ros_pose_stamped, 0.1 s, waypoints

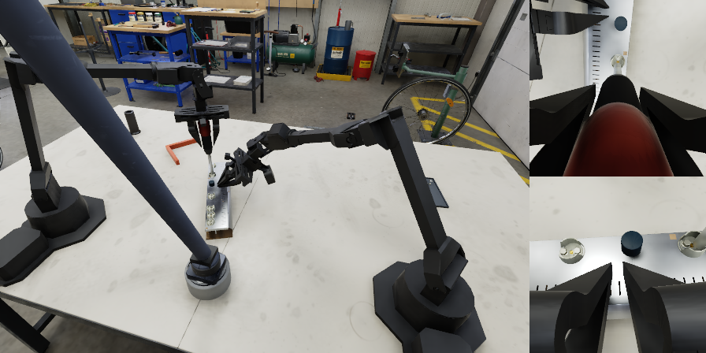R 281 80 52, -26 66 -71, 93 38 1, 8. L 334 138 162, -1 -3 -100, -40 92 -2, 35. Camera -310 -211 571, 77 20 -60, 26 -97 1
right_pose: {position: {x: 0.2812, y: 0.0795, z: 0.0520}, orientation: {x: -0.514, y: -0.768, z: -0.216, w: 0.317}}
right_gripper: {position: 0.0083}
left_pose: {position: {x: 0.3338, y: 0.1375, z: 0.1618}, orientation: {x: 0.204, y: -0.979, z: 0.012, w: 0.006}}
left_gripper: {position: 0.0346}

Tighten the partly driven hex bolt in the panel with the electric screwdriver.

right_pose: {position: {x: 0.2809, y: 0.0787, z: 0.0521}, orientation: {x: -0.516, y: -0.768, z: -0.211, w: 0.316}}
left_pose: {position: {x: 0.3338, y: 0.1375, z: 0.1695}, orientation: {x: 0.204, y: -0.979, z: 0.012, w: 0.007}}
left_gripper: {position: 0.0235}
